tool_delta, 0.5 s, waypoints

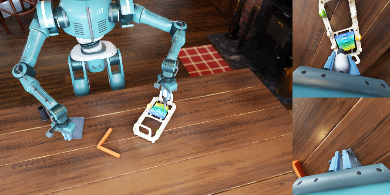R -392 1042 695, -1 100 0, -96 -1 29, 10. L 128 905 884, 1 100 1, -55 0 84, 34. Base. Camera 1074, 2 72 69, 100 -2 0

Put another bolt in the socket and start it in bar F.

R500500500 L500500506500500500466 B500500500
